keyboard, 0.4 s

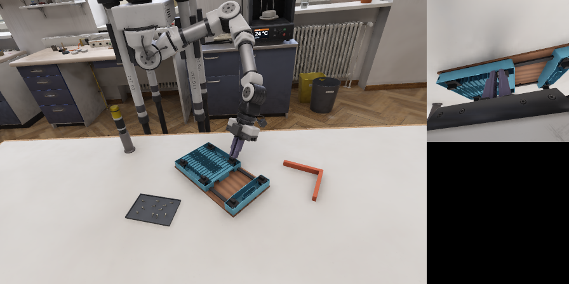R 32 525 647, -36 88 -31, 66 0 -75, 6. Base. Camera 573, -5 58 81, 100 8 0

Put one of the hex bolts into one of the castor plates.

> z15
